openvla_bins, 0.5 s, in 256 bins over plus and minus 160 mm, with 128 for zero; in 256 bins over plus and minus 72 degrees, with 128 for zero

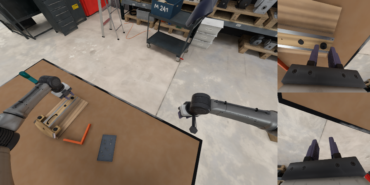R 269 135 559, -1 50 87, -100 0 -1, 32. L -524 24 702, 0 50 87, 47 -76 44, 30. Base. Head 0 60. Camera 710, 0 -50 -87

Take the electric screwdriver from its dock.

128 128 128 128 128 128 86 128 121 114 128 128 128 81 128 128 128 128 128
